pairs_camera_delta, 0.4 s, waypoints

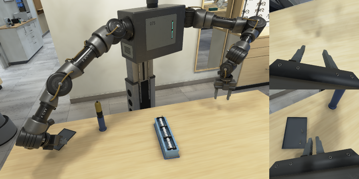R -382 283 929, 33 37 87, 94 -9 -32, 12. L 546 49 1088, 7 86 50, 96 7 -25, 60. Base. Camera 744, -7 -86 -51

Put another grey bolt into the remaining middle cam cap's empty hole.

R: position x=-58 y=+20 z=+8 rotation rx=+6.3 ry=+2.0 rz=+12.0 | L: position x=+0 y=+0 z=+0 | base forward=+0 left=+0 turn_left=+0.0
